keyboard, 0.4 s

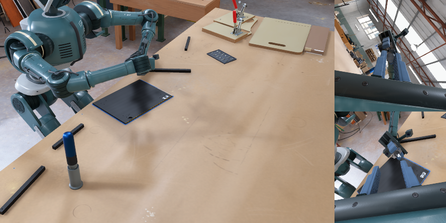R -102 761 1427, -10 47 88, 99 1 11, 44. L -91 789 1499, 16 -50 -85, -58 -74 33, 17. Base. Camera 991, 1 58 82, 100 -2 0

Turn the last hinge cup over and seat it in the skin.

R> d13 f1 w21 i1 q14 l19 L> x17
